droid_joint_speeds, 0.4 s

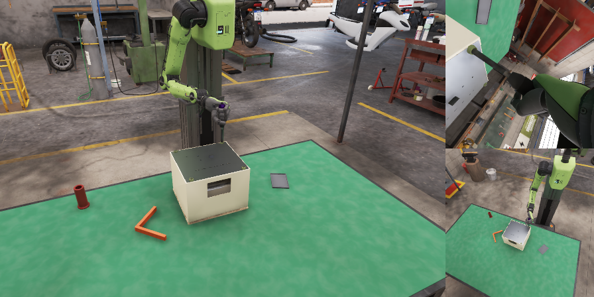R joints -19 12 115 -10 -78, 493 -243 337, 83 -56 -6, 56 83 -3, 0, tips 35 64 102, 21 39 67, 5 37 67, -10 35 61. Torso joints 907. Base. Camera 1448 -834 846, -73 47 -49, 53 85 1

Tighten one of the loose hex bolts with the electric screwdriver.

[0.00, 0.00, 0.00, 0.00, 0.00, 1.00, 0.000, 0.000, 0.000, 0.000, 0.000, 0.000, 0.000, 0.000, 0.000, 0.000, 0.000, 0.000, 0.000, 0.000, 0.000, 0.000]
